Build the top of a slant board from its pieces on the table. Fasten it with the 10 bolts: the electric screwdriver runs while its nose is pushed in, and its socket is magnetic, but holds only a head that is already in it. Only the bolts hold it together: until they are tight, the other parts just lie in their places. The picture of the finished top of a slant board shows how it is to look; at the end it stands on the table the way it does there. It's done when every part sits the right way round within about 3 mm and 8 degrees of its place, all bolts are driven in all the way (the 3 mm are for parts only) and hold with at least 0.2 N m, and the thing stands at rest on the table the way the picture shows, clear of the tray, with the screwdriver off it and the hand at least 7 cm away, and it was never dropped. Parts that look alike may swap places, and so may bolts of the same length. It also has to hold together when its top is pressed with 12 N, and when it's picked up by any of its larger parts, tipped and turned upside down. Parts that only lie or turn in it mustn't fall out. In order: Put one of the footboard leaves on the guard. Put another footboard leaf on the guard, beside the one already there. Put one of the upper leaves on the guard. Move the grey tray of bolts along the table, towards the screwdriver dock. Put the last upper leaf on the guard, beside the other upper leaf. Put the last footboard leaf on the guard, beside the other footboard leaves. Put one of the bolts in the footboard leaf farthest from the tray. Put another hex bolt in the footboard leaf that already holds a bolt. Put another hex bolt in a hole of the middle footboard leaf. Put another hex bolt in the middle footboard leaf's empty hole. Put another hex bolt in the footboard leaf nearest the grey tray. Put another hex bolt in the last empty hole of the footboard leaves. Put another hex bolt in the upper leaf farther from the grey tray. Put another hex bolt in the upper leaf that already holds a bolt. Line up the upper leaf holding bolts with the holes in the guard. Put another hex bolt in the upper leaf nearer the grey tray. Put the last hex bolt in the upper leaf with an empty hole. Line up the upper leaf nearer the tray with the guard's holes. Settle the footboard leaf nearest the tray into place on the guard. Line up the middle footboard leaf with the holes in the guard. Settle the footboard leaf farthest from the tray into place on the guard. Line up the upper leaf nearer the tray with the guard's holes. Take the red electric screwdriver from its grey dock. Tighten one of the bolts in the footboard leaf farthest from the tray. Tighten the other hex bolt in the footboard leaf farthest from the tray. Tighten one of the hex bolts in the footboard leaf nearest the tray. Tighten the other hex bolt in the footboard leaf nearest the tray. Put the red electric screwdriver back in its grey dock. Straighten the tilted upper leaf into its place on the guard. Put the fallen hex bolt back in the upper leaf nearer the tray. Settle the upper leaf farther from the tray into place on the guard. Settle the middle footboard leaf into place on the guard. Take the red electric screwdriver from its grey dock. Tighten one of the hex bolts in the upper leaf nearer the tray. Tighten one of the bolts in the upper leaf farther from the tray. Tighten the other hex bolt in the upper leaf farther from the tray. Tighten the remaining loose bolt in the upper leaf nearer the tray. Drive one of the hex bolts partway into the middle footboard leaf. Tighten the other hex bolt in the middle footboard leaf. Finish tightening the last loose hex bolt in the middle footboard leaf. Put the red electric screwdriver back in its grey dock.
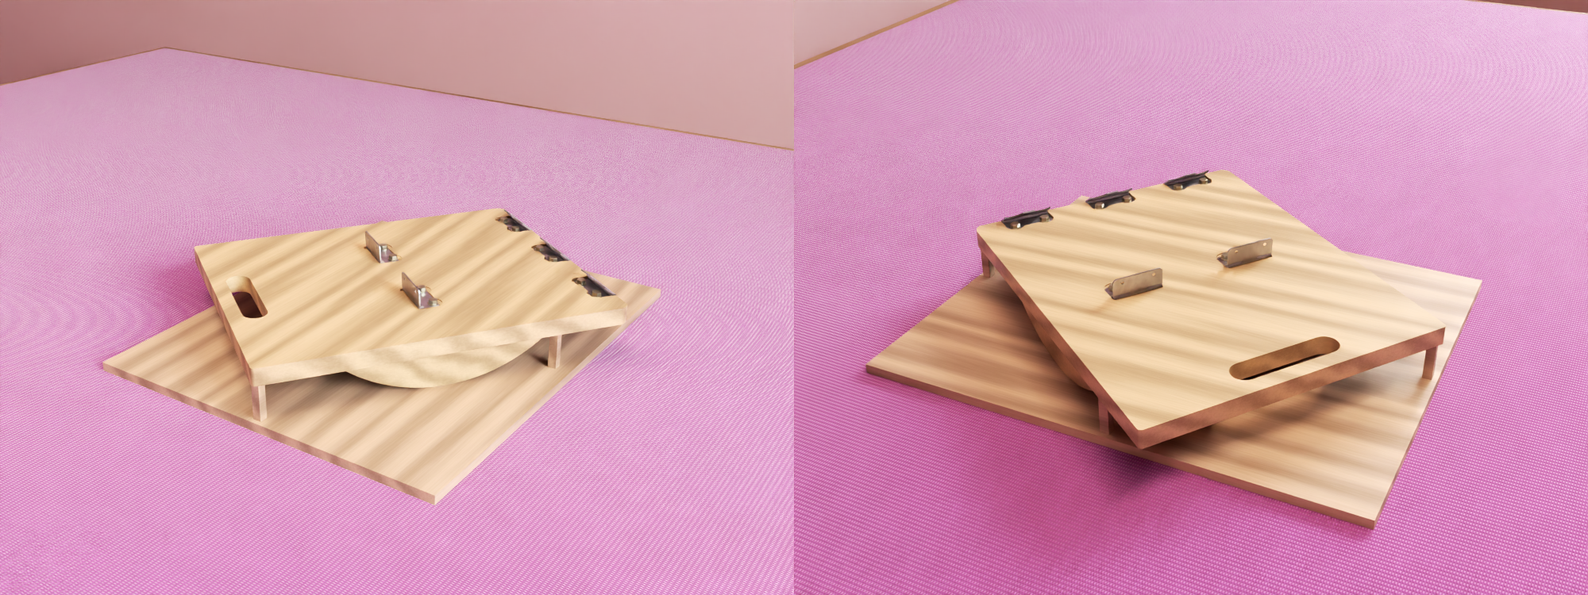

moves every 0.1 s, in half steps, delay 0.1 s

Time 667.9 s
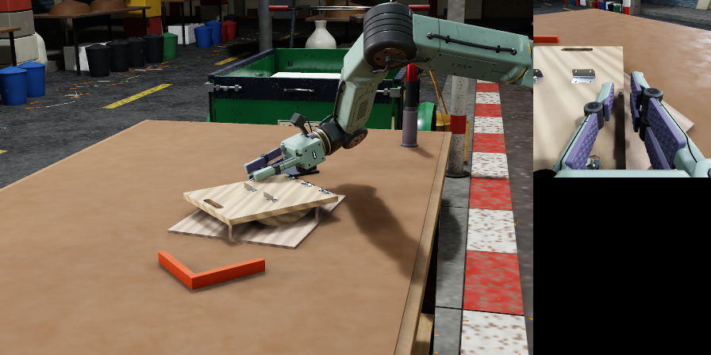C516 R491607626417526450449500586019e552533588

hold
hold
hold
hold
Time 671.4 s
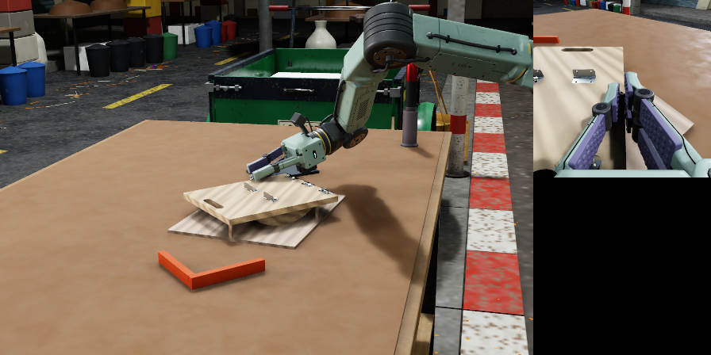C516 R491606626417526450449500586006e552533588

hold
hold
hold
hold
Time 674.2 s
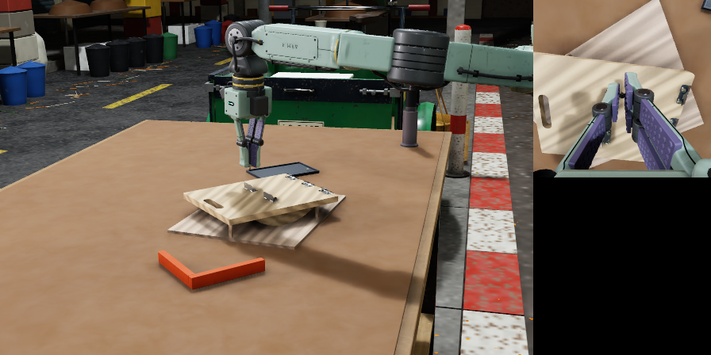C516 R486596617498600503584500555006e560539561

R503502483496588499500
R502504482496586499500
R503508483494574500500
R503514486497558500500
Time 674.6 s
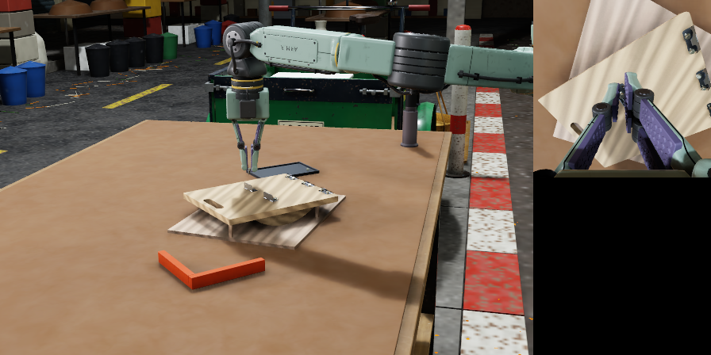C516 R487597613500600501600500496006e560540561

R503526492499534501500
R501532496500512500500
R500522500
hold
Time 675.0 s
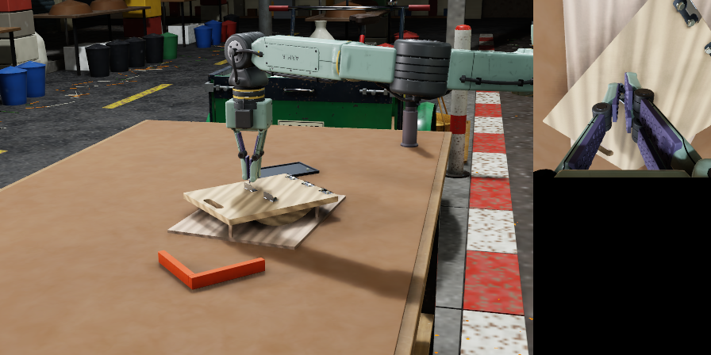C516 R487602612500600500597500474006e561543559

hold
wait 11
R500502500
R500506500
R501510501
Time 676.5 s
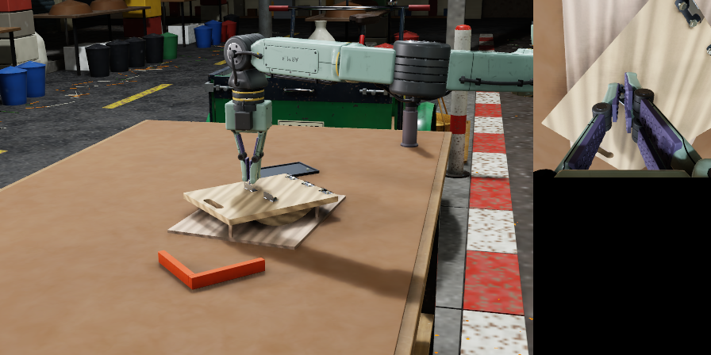C516 R487602612500600500597500475006e561543559

R500510500
R500506500
R500504500
hold
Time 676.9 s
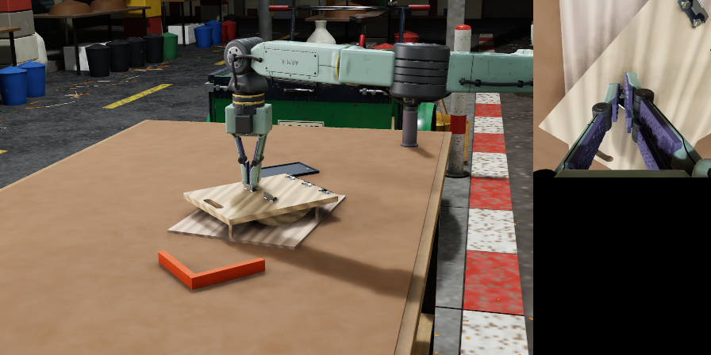C516 R487604612500600500597500475006e560544559

hold
R501502501
R503504500
hold
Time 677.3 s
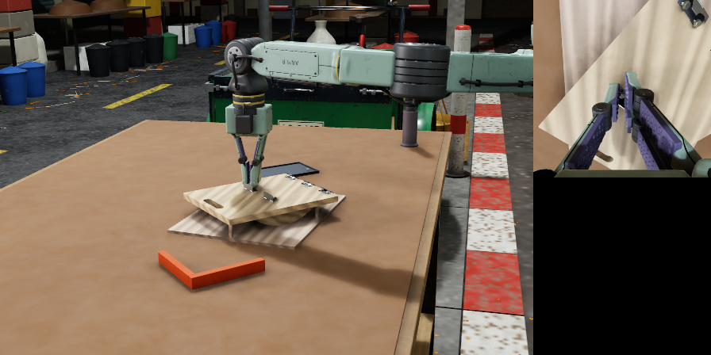C516 R487604612500600500597500475006e560544559

R501502501
hold
hold
hold
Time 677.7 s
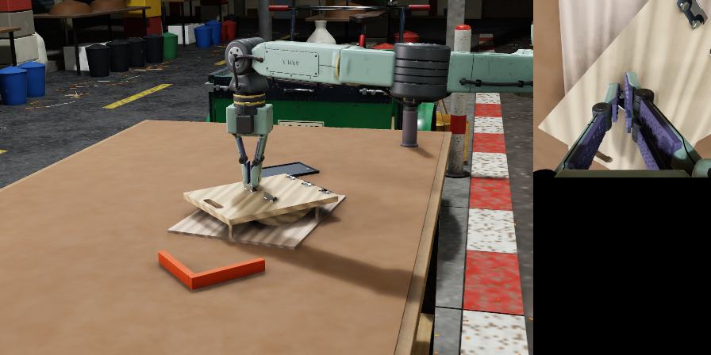C516 R487604612500600500597500475006e561544559

R501502501
hold
hold
R501502499
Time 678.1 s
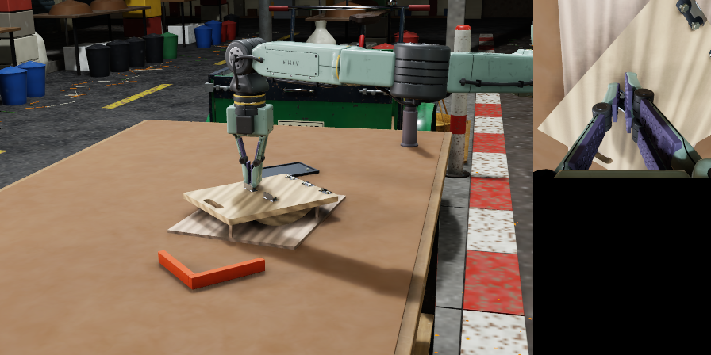C516 R488605612500600500597500475006e561544559

hold
hold
hold
hold
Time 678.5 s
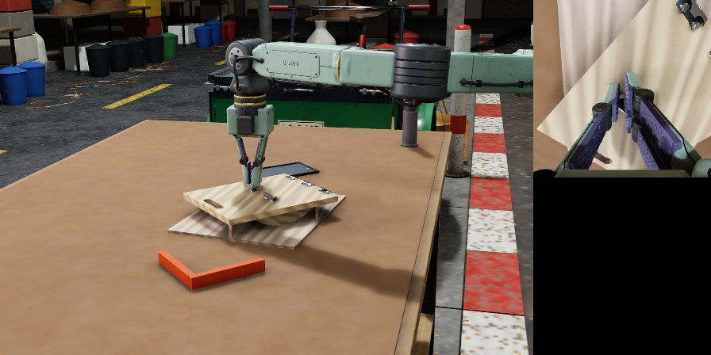C516 R488605612500600500597500475006e561544559

hold
hold
hold
hold
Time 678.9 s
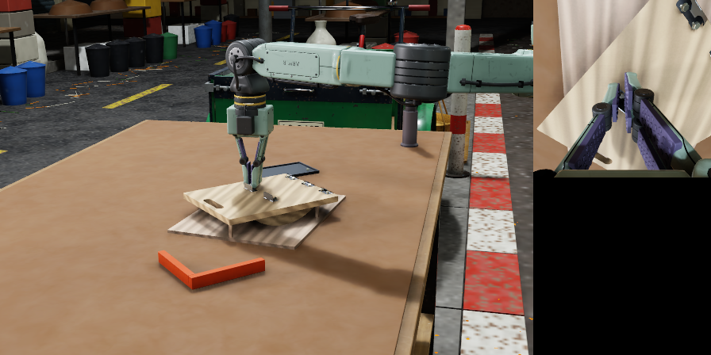C516 R488605612500600500597500475006e561544559

hold
hold
hold
hold
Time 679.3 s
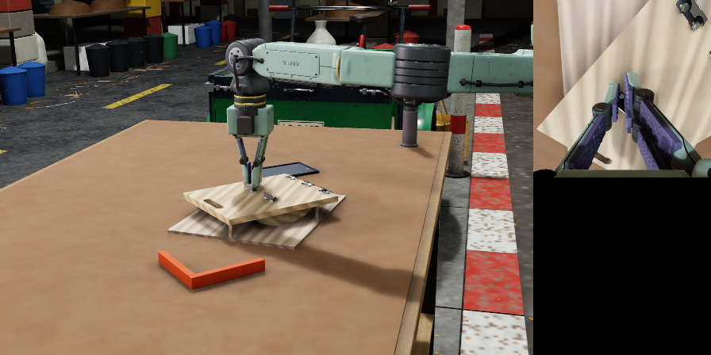C516 R488605612500600500597500475006e561544559

hold
hold
R499502499
R499504499
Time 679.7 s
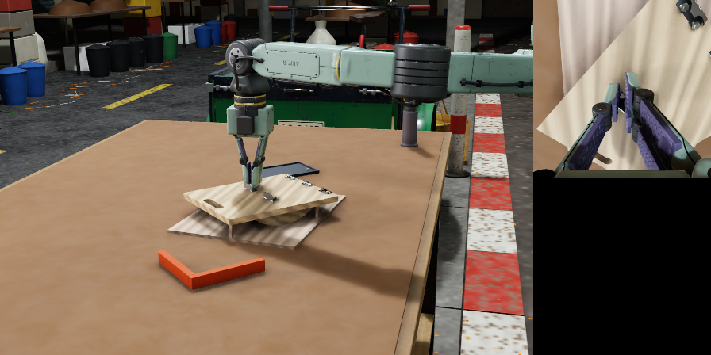C516 R488605612500600500597500475006e561544559

hold
hold
hold
hold
